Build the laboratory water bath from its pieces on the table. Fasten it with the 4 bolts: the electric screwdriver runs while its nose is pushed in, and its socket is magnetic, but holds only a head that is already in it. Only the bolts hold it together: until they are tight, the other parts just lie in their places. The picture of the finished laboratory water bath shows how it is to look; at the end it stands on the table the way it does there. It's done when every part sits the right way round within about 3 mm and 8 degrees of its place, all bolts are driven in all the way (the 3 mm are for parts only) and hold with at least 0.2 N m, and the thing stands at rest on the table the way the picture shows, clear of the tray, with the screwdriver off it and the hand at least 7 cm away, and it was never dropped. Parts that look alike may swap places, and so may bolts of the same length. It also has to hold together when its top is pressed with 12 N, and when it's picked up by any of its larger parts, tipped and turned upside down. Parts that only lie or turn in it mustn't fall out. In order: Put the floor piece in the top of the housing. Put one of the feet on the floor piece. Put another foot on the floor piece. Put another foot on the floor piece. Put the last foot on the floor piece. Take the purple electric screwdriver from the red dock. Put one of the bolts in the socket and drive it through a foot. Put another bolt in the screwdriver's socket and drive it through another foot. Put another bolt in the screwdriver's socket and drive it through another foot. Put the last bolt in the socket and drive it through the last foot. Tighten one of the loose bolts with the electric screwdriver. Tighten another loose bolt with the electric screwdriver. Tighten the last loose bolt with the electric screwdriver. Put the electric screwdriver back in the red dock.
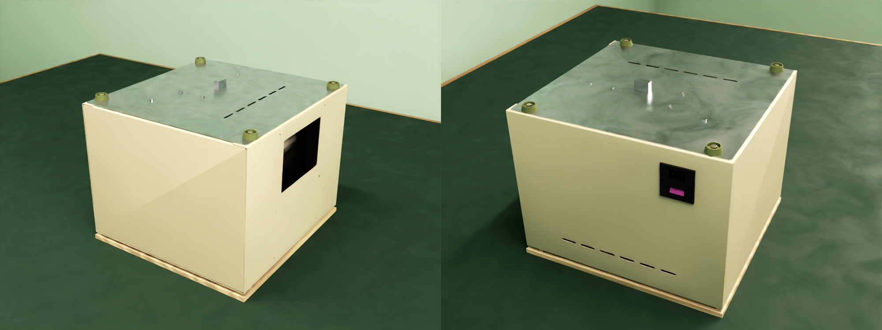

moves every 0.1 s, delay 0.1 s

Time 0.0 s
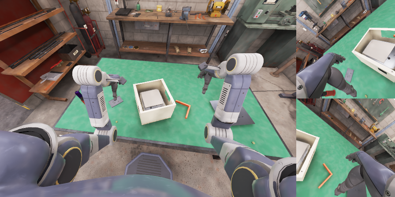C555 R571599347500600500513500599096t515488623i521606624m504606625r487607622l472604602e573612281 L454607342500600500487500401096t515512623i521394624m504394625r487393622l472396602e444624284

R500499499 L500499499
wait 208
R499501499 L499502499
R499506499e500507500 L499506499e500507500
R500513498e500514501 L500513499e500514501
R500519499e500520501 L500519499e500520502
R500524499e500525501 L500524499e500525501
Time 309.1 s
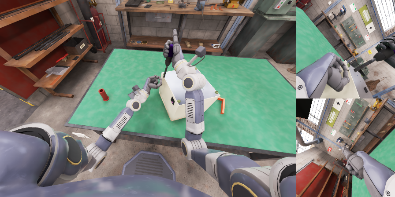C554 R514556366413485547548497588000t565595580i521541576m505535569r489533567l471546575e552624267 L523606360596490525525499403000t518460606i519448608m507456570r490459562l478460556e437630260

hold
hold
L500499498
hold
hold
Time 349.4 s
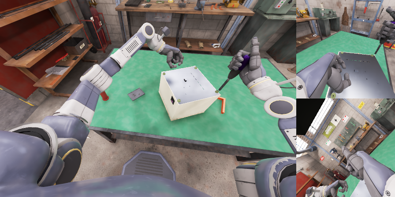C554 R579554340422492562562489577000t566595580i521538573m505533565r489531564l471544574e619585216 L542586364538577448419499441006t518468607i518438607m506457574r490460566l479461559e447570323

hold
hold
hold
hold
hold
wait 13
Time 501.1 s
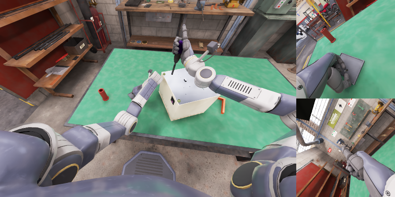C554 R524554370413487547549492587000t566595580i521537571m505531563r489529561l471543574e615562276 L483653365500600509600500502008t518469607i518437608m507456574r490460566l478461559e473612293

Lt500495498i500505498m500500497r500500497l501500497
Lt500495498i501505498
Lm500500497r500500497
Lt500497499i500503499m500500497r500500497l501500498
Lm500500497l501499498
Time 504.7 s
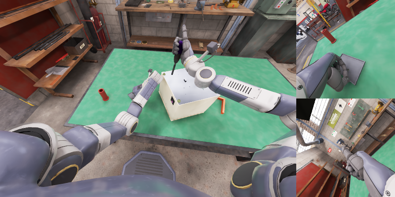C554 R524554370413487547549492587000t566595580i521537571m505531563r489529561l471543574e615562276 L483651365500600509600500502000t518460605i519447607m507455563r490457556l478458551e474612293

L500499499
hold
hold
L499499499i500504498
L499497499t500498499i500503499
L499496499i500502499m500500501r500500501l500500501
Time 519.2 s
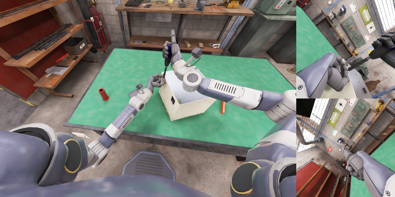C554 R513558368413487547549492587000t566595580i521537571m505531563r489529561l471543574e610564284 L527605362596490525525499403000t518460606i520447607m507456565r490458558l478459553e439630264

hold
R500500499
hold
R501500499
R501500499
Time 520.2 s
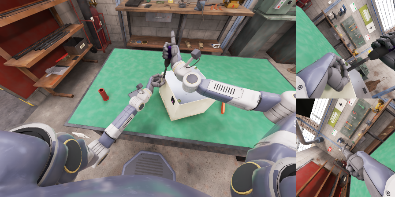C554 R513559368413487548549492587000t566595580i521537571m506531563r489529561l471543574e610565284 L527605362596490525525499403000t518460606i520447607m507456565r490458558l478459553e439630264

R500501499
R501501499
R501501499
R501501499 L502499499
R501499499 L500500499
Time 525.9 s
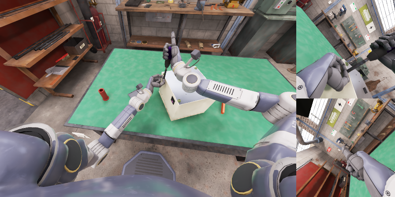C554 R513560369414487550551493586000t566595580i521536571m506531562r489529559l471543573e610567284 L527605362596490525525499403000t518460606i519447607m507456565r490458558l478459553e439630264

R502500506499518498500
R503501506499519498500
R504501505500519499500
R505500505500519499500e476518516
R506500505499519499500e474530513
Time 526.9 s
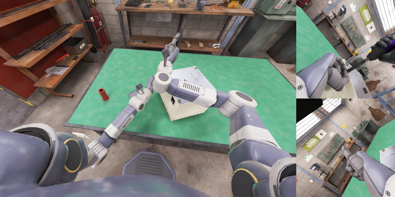C554 R521562377466494594594492534000t566595580i522536570m506530561r489528557l472543572e585581298 L527605362596490525525499403000t518459606i519447608m507456565r490458558l479459553e439630263

R501500500501504500500e484525495
R496499497502490501500e504526485
R495498495502483502500r499501497l500499499
R494497494503481502500
R494498493503480501500
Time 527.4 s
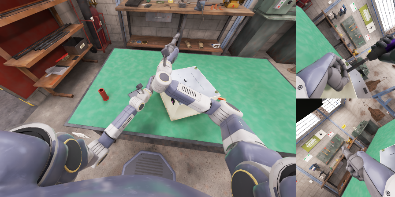C554 R520561377460494591591493540000t566595580i522535570m506530561r489528556l472542572e580594295 L527605362596490525525499403000t517459606i519447608m507456565r490458558l479459553e439630263

R494499492502480501500r500501497l500500499
R495498492501480502500
R495498492501481502500e525497484
R496498492502481501500e526492485
R496498492502481501500e526488486
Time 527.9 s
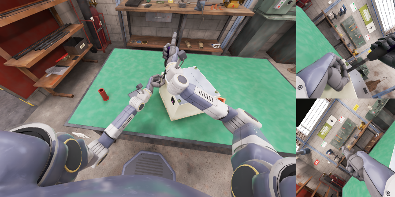C554 R515561373430490571571493570000t566595580i522535570m506530561r489528555l472542572e594595285 L527606362596490525525499403000t517459606i519447608m507456565r490458558l479459553e439630263

R497499492501481501500
R498499491501481501500e521489487 L501498499t502498499
R499499494501488500500e514489493 L501497499
R500500497500496500500e506492499
R499500499500499500500
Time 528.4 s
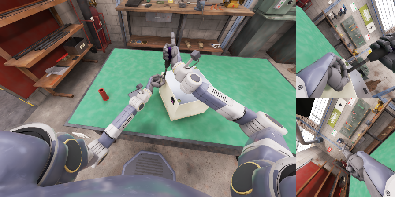C554 R513560369413487548549492587000t566595580i522535570m506530561r489528555l472542572e604590279 L527605362596490525525499403000t517460606i519447607m507456565r490458558l479459553e439630264

R500500499e501498501 L501497498
R500498499e502495502
R500496499e502491503
R500493498e503489504
R500491498e504487504
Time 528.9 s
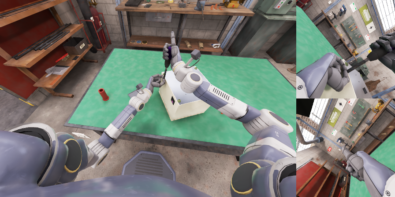C554 R513560369413487548549492587000t566595580i522535570m506530561r489528555l472542572e606586279 L527605362596490525525499403000t518460606i519447607m507456565r490458558l479459553e439630263

R500491498
R500492499 L500500499
R500493499
R499494499
R499496498
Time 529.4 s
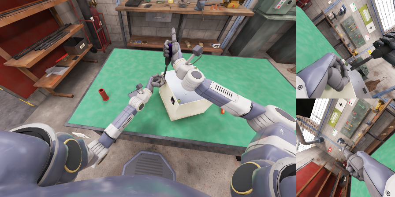C554 R513556369413487547549492587000t566595580i522535570m506530561r489528555l472542572e607582281 L527605362596490525525499403000t519460606i519447607m507456565r490458558l479459553e439630263

Rr500501497
hold
R500499499
hold
Lt499497499
hold
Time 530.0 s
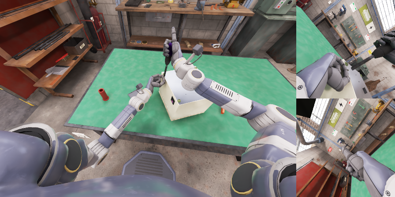C554 R513556369413487547549492587000t566595580i522535570m506530561r489528555l472542572e607581281 L527605362596490525525499403000t519460606i519447607m507456565r490458558l479459553e439630264

hold
hold
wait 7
Lt499497498
hold
hold
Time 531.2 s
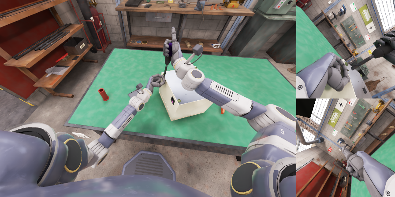C554 R513556369413487547549492587000t566595580i522535570m506530561r489528555l472542572e607581281 L527605362596490525525499403000t519460606i519447607m507456565r490458558l479459553e439630264

hold
hold
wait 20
R499500499
R499501500
R499503501
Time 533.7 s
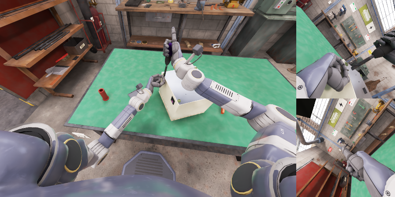C554 R513556369413487547549492587000t566595580i522535570m506530561r489528555l472542572e607581281 L527605362596490525525499403000t518460606i519447607m507456565r490458558l479459553e439630264

R499504500
R499504499
R500503499
hold
R500500499
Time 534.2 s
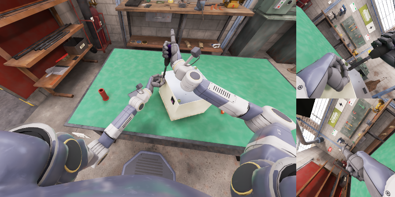C554 R512558369413487547549492587000t566595580i522535570m506530561r489528555l472542572e606583281 L527605362596490525525499403000t518460606i519447607m507456565r490458558l479459553e439630263

R500500499
R500501499
hold
R500500499
R500500499
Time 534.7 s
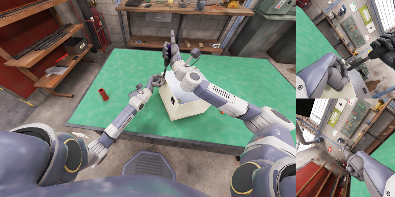C554 R512559369413487547549492587000t566595580i522535570m506530561r489528555l472542572e606584281 L527605362596490525525499403000t518460606i519447607m507456565r490458558l479459553e439630263

R500500499
R500500499
R500501499
hold
hold
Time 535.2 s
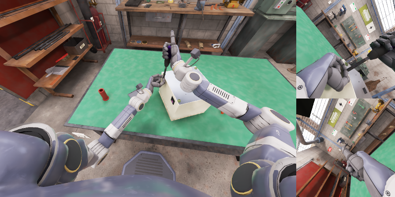C554 R512559369413487547549492587000t566595580i522535570m506530561r489528555l472542572e606585281 L527605362596490525525499403000t518460606i519447607m507456565r490458558l479459553e439630264

R500500499
R500501499
hold
hold
R499500499
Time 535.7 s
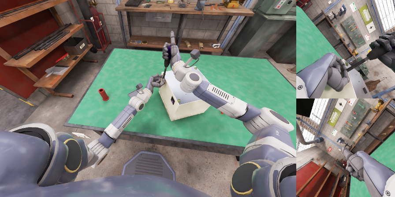C554 R512560369413487547549492587000t566595580i522535570m506530561r489528555l472542572e606585280 L527605362596490525525499403000t518460606i519447607m507456565r490458558l479459553e439630264

hold
R500500499
hold
hold
hold
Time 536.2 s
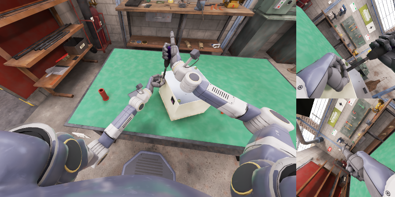C554 R512560369413487547549492587000t566595580i522535570m506530561r489528555l472542572e606585281 L527605362596490525525499403000t518460606i519447607m507456565r490458558l479459553e439630264

hold
R500500499
R500501499
hold
hold
R501501499
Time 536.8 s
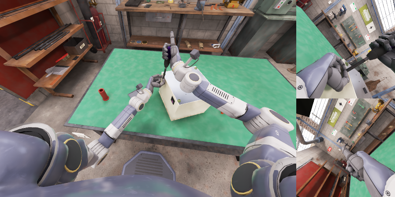C554 R512560370413488548549492587000t566595580i522535570m506530561r489528555l472542572e606585281 L527605362596490525525499403000t517460606i519447608m507456565r490458558l479459553e439630264

R502501498
R502501499
R500501501
R499500502
R499500502
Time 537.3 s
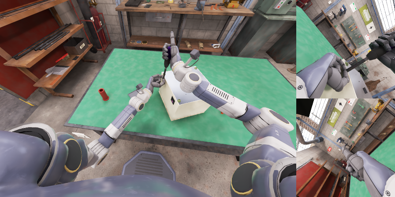C554 R512560370413488548549493587000t566595580i522535570m506530561r489528555l472542572e606585281 L527605362596490525525499403000t517460606i519447608m507456565r490458558l479459553e439630264

R501500500
R503500498
R503500497
hold
hold
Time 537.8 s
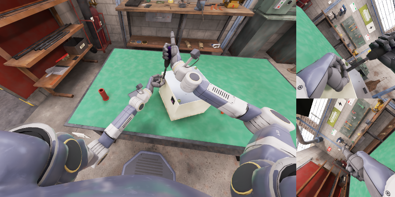C554 R513560370413488548549493587000t566595580i522535570m506530561r489528555l472542572e606585281 L527605362596490525525499403000t517460606i519447608m507456565r490458558l479459553e439630264

R501500501
R500500502
R500500502i500500496
R501500500
R503500498r499501497
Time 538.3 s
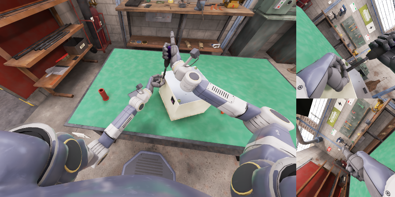C554 R513560371413488548549493587000t566595580i522535570m506530561r489528555l472542572e606584281 L527605362596490525525499403000t517460606i519447608m507456565r490458558l479459553e439630264

hold
R503500498
R502501499
R501501500
hold
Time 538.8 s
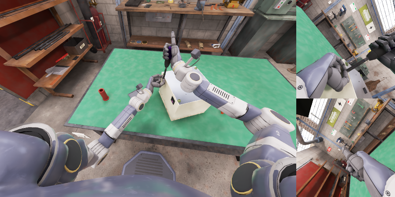C554 R513560370413487548549493587000t566595580i522535569m506530561r489527555l472542572e606585280 L527605362596490525525499403000t517460606i519447608m507456565r490458558l479459553e439630264

R501500500
hold
Lt501497499
hold
L501499499
hold
R500500499
R499500498501502499500
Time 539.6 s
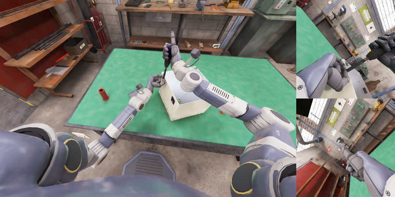C554 R513560370413487548549493587000t566595580i522535569m506530561r489527555l472542572e606585281 L527605362596490525525499403000t517460606i519447608m507456565r490458558l479459553e439630264

R501500501501508499500
R503501505500515498500
R504500506500519498500l500499498
R504500506500519499500i500500497r500501497e480502517
R505500505500519499500
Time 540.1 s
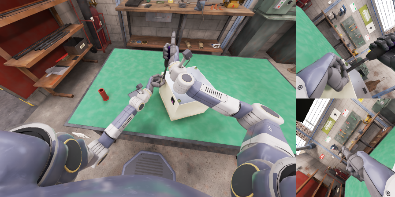C554 R515561373426490567567493574000t565595580i522535567m506531559r489528554l472541571e601585285 L527605362596490525525499403000t517459606i519447608m507456565r490458558l479459553e439630263

R505500505499519499500i500500497
R505500505499520499500i500500497r500501497
R505499505500520499500e467516513
R506499504500519499500i500500497e463525508
R507500503500519499500e462524505
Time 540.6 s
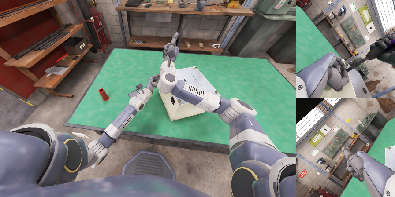C554 R519561377454494589589492545000t565595580i522535566m506531559r489528553l472541571e588588294 L527605362596490525525499403000t517459606i519447608m507456565r490458558l479459553e439630263

R508501503500520499500
R506501502500516499500i500500497e474504507
R501500499501502500500
R496499497501488501500
R495498495502482501500
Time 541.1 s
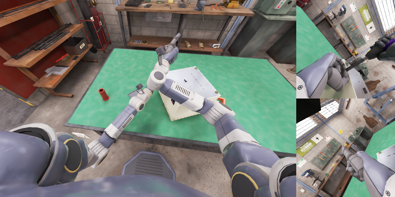C554 R522562379472495596596491528000t565595580i522535566m506531559r489528552l472541571e575595296 L527605362596490525525499403000t517459606i519447608m507456565r490458558l479459553e439630263

R494498494502480501500e527504486
R493498493502480502500
R494498492502480501500i500500497
R494498492502480501500e525499483
R495498492502481501500
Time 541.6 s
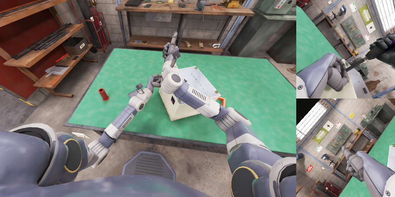C554 R517561375440492579580492560000t565595580i522535565m506531559r489528552l472541571e587598288 L527605362596490525525499403000t517459606i519447608m507456565r490458558l479459553e439630263

R495498491501481501500e526492486
R496499491501480501500e526489487
R497498491501480501500
R498499492501482501500e521487489
R499499494501490501500e514488495 L501498499
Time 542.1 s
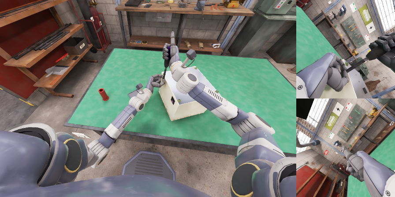C554 R513560371416488553554492584000t565595580i522534565m506531559r489528552l472541571e600594280 L527605362596490525525499403000t516459606i519447607m507456565r490458558l479459553e439630263

R500500497e506491500
Re503494501
R500500500i500500497e502495502
R500498500e502494503
R500496500e502491503
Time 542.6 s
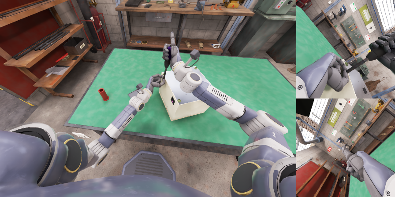C554 R513561370413488548549492587000t565595580i522534565m506531559r489528552l472541571e605589280 L527605362596490525525499403000t516459605i519447607m507456565r490458558l479459553e439630263

R500493499e503489504
R500491499
R500491498e503489504 L500501498
R500491498
R500492499e502489503
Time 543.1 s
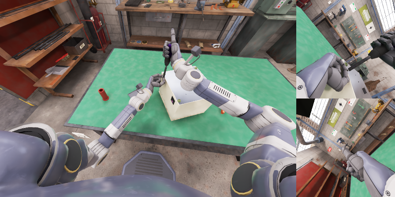C554 R513557370413487548549492587000t565595580i522534565m506531559r489528552l472541571e606583281 L527605362596490525525499403000t517459606i519447607m507456565r490458558l479459553e439630263

R500494499e502489503 L500501499
R500497499
hold
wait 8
Lt500497498
hold
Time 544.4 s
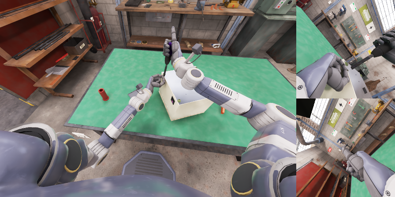C554 R513556370413487548549492587000t565595580i522534565m506531559r489528552l472541571e607580282 L527605362596490525525499403000t518460606i519447607m507456565r490458558l479459553e439630263

hold
hold
Li500502499
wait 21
Lt499497498
hold
hold
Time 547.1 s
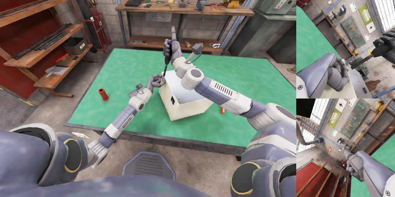C554 R513556370413487548549492587000t565595580i522534565m506531559r489528552l472541571e607580282 L527605362596490525525499403000t518460606i519447607m507456565r490458558l479459553e439630263

hold
hold
R499499498
R499501498
R499503498
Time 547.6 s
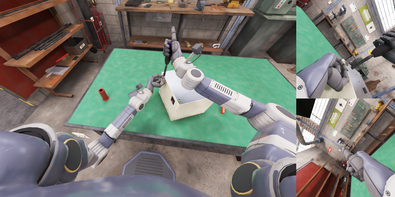C554 R513556370413487548549492587000t565595580i522534565m506531559r489528552l472541571e607580282 L527605362596490525525499403000t517460605i519447607m507456565r490458558l479459553e439630263

R499504498
R499504499
R500503499
hold
R500500499
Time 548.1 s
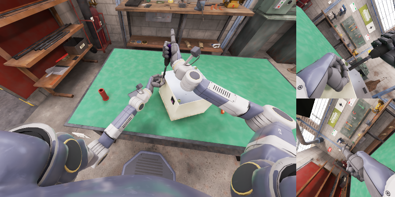C554 R512558370413487548549492587000t565595580i522534565m506531559r489528552l472541571e606582282 L527605362596490525525499403000t517460605i519447607m507456565r490458558l479459553e439630263

R499500499
R500501499
hold
R500500499
hold
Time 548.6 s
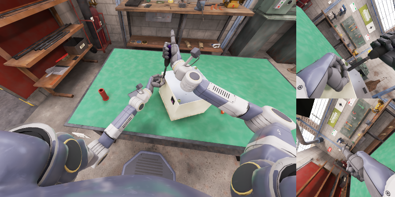C554 R512559370413487548549492587000t565595580i522534565m506531559r489528552l472541571e606583281 L527605362596490525525499403000t517460605i519447607m507456565r490458558l479459553e439630263

R500500499
R500500498
R500500498
R499500499
R499501499
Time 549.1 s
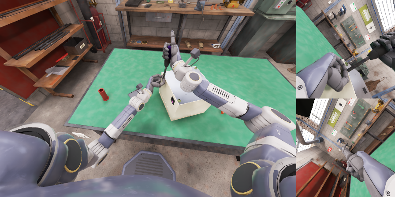C554 R512559369413487548549492587000t565595580i522534565m506531559r489528552l472541571e606584281 L527605362596490525525499403000t517460605i519447607m507456565r490458558l479459553e439630263

hold
R500500499
R500500499
R500501499
hold
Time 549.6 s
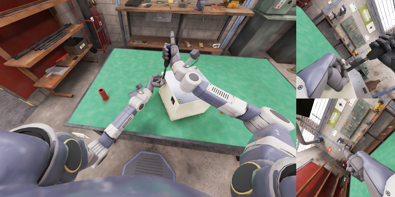C554 R512560370413487548549492587000t565595580i522534565m506531559r489528552l472541571e606584281 L527605362596490525525499403000t517460605i519447607m507456565r490458558l479459553e439630263

hold
hold
R500499499
Lt501497498
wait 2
R499500499
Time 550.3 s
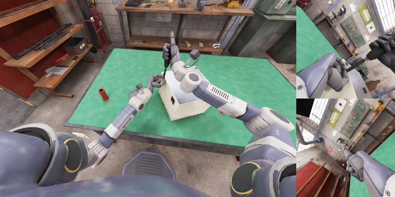C554 R512560370413487548549492587000t565595580i522534565m506531559r489528552l472541571e606585281 L527605362596490525525499403000t516460605i519447607m507456565r490458558l479459553e439630263

R499501499
hold
R500500499
R501500499
R501500498 Lt502497499
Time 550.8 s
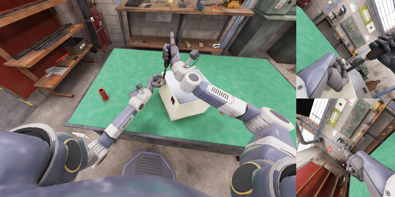C554 R512561370413488548549492587000t565595580i522534565m506531559r489528552l472541571e606585281 L527605362596490525525499403000t516459605i519447607m507456565r490458558l479459553e439630263

R500499499
R498499501
R498499502
R499499501
R500499499
